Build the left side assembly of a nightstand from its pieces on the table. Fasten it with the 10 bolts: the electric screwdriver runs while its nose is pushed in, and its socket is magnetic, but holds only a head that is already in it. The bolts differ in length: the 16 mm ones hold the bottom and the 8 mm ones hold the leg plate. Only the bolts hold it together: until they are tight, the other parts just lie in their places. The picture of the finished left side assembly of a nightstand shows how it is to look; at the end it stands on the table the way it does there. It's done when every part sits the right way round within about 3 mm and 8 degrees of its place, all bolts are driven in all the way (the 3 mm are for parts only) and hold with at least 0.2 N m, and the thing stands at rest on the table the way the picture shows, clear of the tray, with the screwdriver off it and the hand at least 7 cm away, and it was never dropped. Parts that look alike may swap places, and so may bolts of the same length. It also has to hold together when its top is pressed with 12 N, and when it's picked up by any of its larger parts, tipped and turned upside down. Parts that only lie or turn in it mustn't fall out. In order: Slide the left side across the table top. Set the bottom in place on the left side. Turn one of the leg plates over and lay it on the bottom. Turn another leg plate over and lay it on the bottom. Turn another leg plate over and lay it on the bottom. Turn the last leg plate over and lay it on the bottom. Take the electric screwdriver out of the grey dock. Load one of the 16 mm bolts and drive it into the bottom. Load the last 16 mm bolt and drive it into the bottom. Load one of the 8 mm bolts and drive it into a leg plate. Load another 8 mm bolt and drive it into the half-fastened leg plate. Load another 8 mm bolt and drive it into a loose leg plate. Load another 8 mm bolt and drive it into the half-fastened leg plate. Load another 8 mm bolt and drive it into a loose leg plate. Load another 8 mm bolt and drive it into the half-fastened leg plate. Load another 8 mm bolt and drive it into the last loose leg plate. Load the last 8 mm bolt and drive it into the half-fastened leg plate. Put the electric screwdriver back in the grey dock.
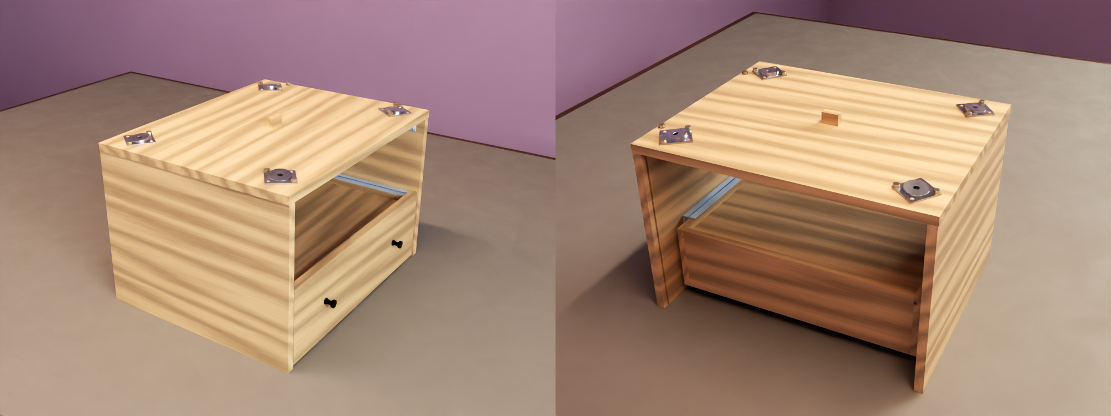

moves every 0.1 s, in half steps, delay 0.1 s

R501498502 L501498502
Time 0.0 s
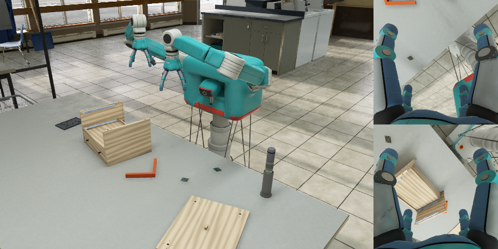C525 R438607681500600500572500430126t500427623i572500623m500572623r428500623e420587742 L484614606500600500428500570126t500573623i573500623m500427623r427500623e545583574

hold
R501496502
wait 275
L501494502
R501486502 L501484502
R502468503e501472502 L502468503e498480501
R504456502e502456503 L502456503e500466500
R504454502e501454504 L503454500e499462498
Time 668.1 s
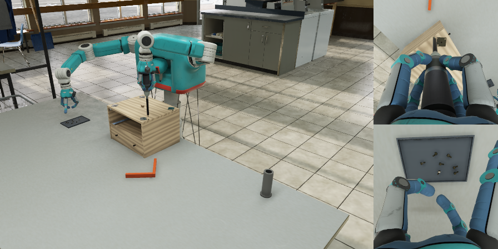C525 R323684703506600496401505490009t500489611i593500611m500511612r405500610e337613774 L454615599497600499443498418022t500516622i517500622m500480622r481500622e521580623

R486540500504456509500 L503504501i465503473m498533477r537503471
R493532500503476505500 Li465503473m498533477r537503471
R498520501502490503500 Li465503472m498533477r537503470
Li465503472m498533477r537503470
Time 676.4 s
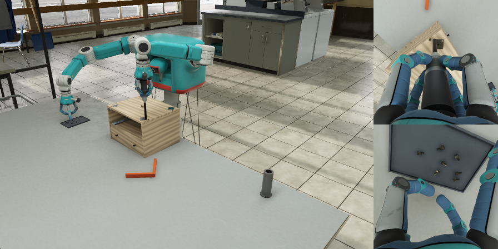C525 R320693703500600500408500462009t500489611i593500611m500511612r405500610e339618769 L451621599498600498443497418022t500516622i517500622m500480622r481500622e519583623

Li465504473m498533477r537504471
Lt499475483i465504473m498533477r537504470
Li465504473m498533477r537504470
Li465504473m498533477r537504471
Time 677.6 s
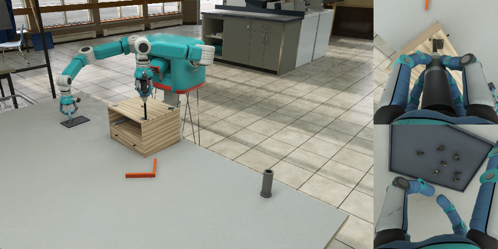C525 R320693703500600500408500462009t500489611i593500611m500511612r405500610e339618769 L451622599498600498443497418022t500516622i517500622m500480622r481500622e519583623

R503504501500498500500 Li465504473m498533477r537504470
R508512497 Li465504473m498533477r537504471
R511520495500496500500 Lt499475483i465504473m498533477r537504471
R513524494500494500500 Li465504473m498533477r537504471
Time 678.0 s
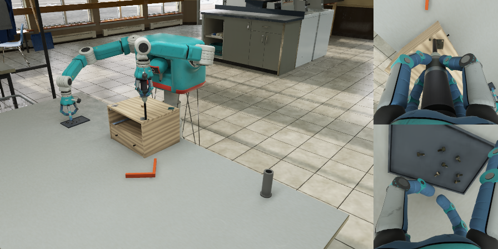C525 R321694702500600500408500461009t500489611i593500611m500511612r405500610e339618769 L451622600498600498443497418022t500516622i517500622m500480622r481500622e519583623

R512526497 Li465504473m498533477r537504471
R509524499500498500500 Lt499476483i465504473m498533477r537504471
R504520499 Li465504473m498533477r537504471
R502516499 Li465504473m498533477r537504471
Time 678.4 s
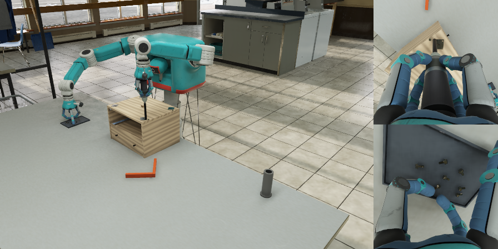C525 R323700702500600500409500458009t500489611i593500611m500511612r405500610e341622767 L451622599498600498443497418022t500516622i517500622m500480622r481500622e519583623

R502510499 Lt499475483i465504473m498533477r537504471
R500506500 Li465504473m498533477r537504471
R501504502 Li465504473m498533477r537504471
Rm500501500 Lt499476484i465504473m498533477r537504471
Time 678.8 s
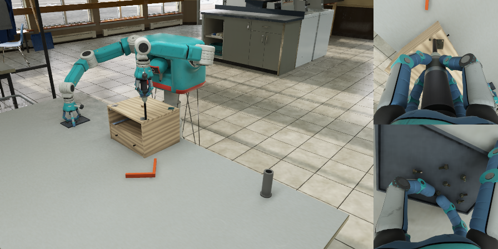C525 R323703701500600500409500458008t500489611i593500611m500510611r405500610e341623766 L451622599498600498443497418022t500516622i517500622m500480622r481500622e519583623

L500510500i465504473m498533477r537504471
Lt499475483i465504473m498533477r537504471
Li465504473m498533477r537504471
Rm500501501 Li465504473m498533477r537504471
Li465504473m498533477r537504471
Lt499476483i465504473m498533477r537504471
Rt500504501m500496501 Li465504473m498533477r537504471
Li465504473m498533477r537504471
Rt500504501m500496501 Lt499475483i465504473m498533477r537504471
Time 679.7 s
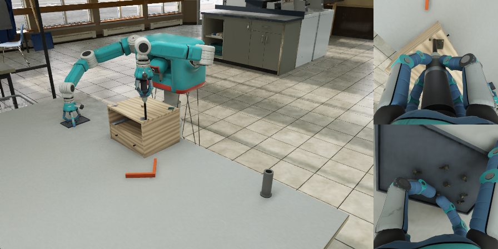C525 R323703701500600500409500458004t500491611i593500611m500509611r405500610e341623766 L451622599498600498443497418022t500516622i517500622m500480622r481500622e519583623

Rt500504501m500496501 Li465504473m498533477r537504471
Rt500501500m500499500 Li465504473m498533477r537504471
Rt500499500i503500498r499500499 Lt499476483i465504473m498533477r537504471
Ri502500498 Li465504473m498533477r537504471
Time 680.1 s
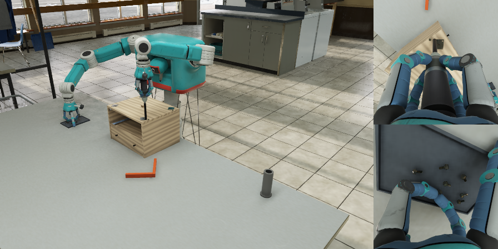C525 R323703701500600500409500458000t500495611i593500611m500506611r405500610e341623766 L451622599498600498443497418022t500516622i517500622m500480622r481500622e519583623

Rr501500500 Li465504473m498533477r537504471
Rm500501500 Lt499475483i465504473m498533477r537504471
Rt500502499i498500501m500498498 Li465504473m498533477r537504471
Ri495500504m500496498r501500500 Li465504473m498533477r537504471
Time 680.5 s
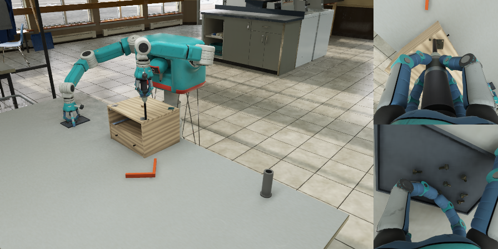C525 R323703701500600500409500458000t500494610i594500610m500506610r408500613e341624766 L451622599498600498443497418022t500516622i517500622m500480622r481500622e519583623

Rt500502499i495500504m500496498r501500500 Li465504473m498533477r537504471
Ri496500503r501500501 Li465504473m498533477r537504471
R502498499t500503498i494500504m500495497r502500501 Li465504473m498533477r537504471
R502494499r503500502 Li465504473m498533477r537504471
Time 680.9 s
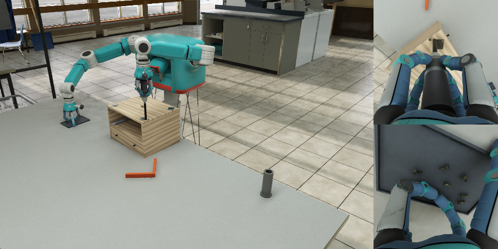C525 R323703702500600500409500458000t500494610i590500613m500506610r410500614e341624766 L451622599498600498443497418022t500516622i517500622m500480622r481500622e519583623

R501486502i494500504m500494496r504500503 Li465504473m498533477r537504471
R501478502i494500504r506500504 Lt499476483i465504473m498533477r537504471
R500472500i494500503 Li465504473m498533477r537504471
R500474500i494500503r503500502 Li465504473m498533477r537504471
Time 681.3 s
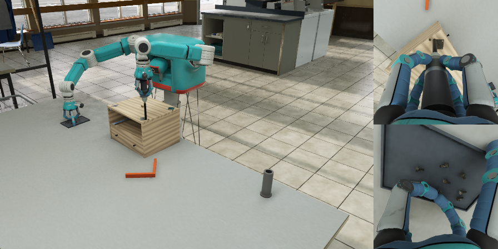C525 R323701702500600500409500458000t500494610i585500617m500506610r414500617e341622767 L451622599498600498443497418022t500516622i517500622m500480622r481500622e519583623

R499480498i494500503r503500502 Lt499475483i465504473m498533477r537504471
Li465504473m498533477r537504471
R500496500i497500502r501500500 Li465504473m498533477r537504471
Ri497500502 Li465504473m498533477r537504471
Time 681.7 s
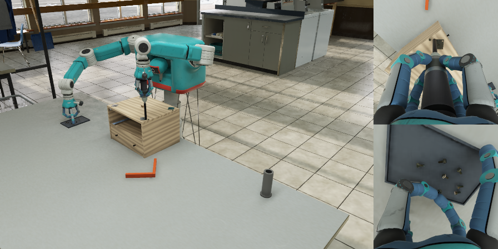C525 R323698701500600500409500458000t500494610i578500620m500506610r418500619e340620768 L451622599498600498443497418022t500516622i517500622m500480622r481500622e519583623

Li465504473m498533477r537504471
Rr503500501 Li465504473m498533477r537504471
Rr504500502 Li465504473m498533477r537504471
Rr505500502 Li465504473m498533477r537504471
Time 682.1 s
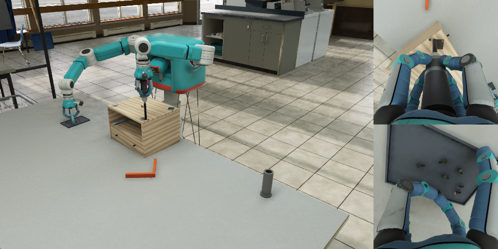C525 R323698702500600500409500458000t500494610i576500622m500506610r419500619e340620768 L451622599498600498443497418022t500516622i517500622m500480622r481500622e519583623

Rr504500502 Li465504473m498533477r537504471
Li465504473m498533477r537504471
Li465504473m498533477r537504471
Li465504473m498533477r537504471
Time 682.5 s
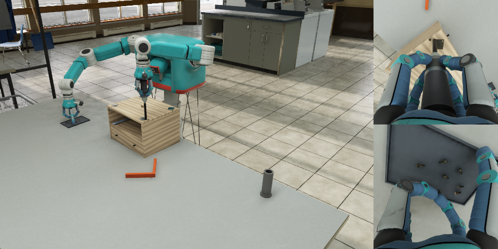C525 R323698702500600500409500458000t500494610i576500622m500506610r424500622e340620768 L451622599498600498443497418022t500516622i517500622m500480622r481500622e519583623

Li465504473m498533477r537504471
Li465504473m498533477r537504471
Li465504473m498533477r537504471
Li465504473m498533477r537504471
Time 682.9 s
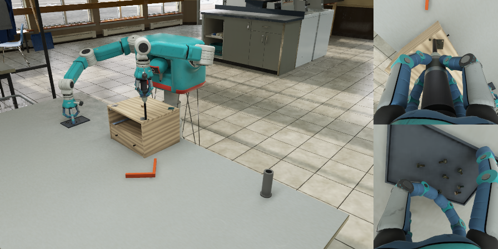C525 R323698702500600500409500458000t500494610i576500622m500506610r424500622e340620768 L451622599498600498443497418022t500516622i517500622m500480622r481500622e519583623

Li465504473m498533477r537504471
Lt499476484i465504473m498533477r537504471
Li465504473m498533477r537504471
Lt499475483i465504473m498533477r537504471
Li465504473m498533477r537504471
Li465504473m498533477r537504471
Lt499476484i465504473m498533477r537504471
Li465504473m498533477r537504471
Lt499475483i465504473m498533477r537504471
Li465504473m498533477r537504471
Li465504473m498533477r537504471
R502494499500502500500 Lt499476484i465504473m498533477r537504471
R502490499500514500500 L501506502i465504473m498533477r537504471
R502484499500530500500 L501502502t499475483i465504473m498533477r537504471
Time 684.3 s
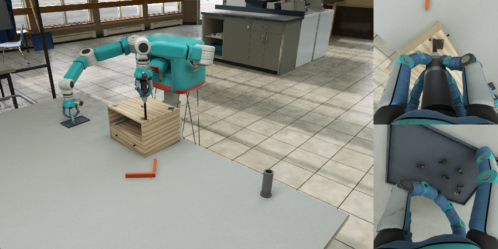C525 R323698701500600500408500460000t500494610i576500622m500506610r424500622e340620768 L451622599498600498443497418022t500516622i517500622m500480622r481500622e519583623

R504476499500552500500 L501496502i465504473m498533477r537504471
R507470500500570500500 L501488502i465504473m498533477r537504471
R507468500500584500500 L499480503t499476484i465504473m498533477r537504471
R510468501500594500500 L497464507501500502500t499475483i465504473m498533477r537504471
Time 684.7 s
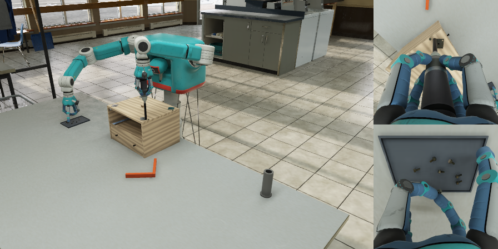C525 R324694701500600500400500494000t500494610i576500622m500506610r424500622e339618769 L451621599498600499443498418022t500516622i517500622m500480622r481500622e519582623

R511468502500598500500e494480506 L492448517i465504473m498533477r537504471
R511472502500598500500 L484448527501498502500i465504473m498533477r537504471
R512476500500596500500 L472452537i465504473m498533477r537504471
R513476498500596500500 L462456548501500502500i465504473m498533477r537504471
